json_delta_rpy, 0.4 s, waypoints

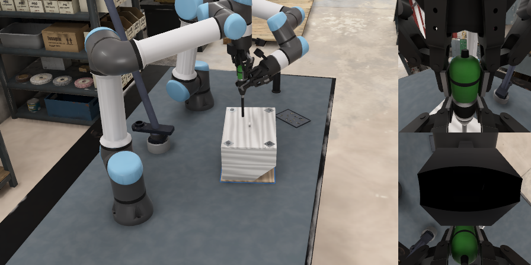R 378 1 397, 1 0 -100, 71 -71 1, 35. L 383 6 347, -67 -67 -32, -70 71 0, 35. Camera 736 -1582 1143, -28 80 -53, 95 29 -6

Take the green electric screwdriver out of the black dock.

{"right": {"position": {"x": -0.1, "y": 0.2, "z": -0.7}, "rotation": {"roll": 0.1, "pitch": 0.0, "yaw": 0.0}, "grip": 0.29}, "left": {"position": {"x": 0.1, "y": 0.0, "z": 0.9}, "rotation": {"roll": -0.3, "pitch": 0.0, "yaw": 0.0}, "grip": 0.69}}
